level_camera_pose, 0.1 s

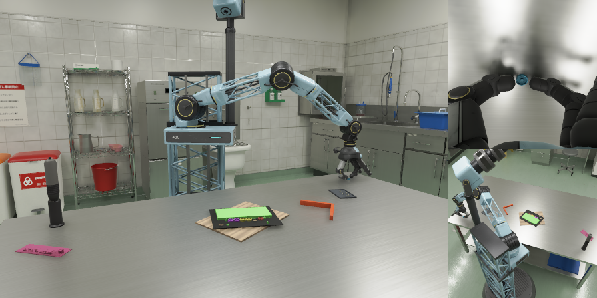R 671 435 1554, 4 100 2, 90 -5 44, 22, tips 0 -24 158, 30 124 157, 0 21 160, -30 125 157. Base. Camera 444, 0 17 98, 100 0 0
R668609638504600502590495544022t500500500i500500500m500500500r500500500 B500500500

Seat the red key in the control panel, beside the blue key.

R668609638504600502590495544017t500505500m500496500
